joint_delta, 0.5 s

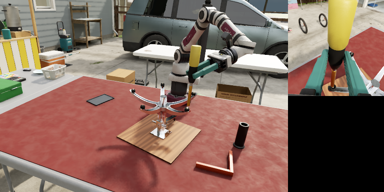R joints -41 33 84 -102 94 -93, 499 133 342, 65 -68 -34, -72 -70 0, 29. Camera 1217 218 557, -86 -32 -40, -36 93 3

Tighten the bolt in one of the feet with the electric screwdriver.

R503503515499493519471
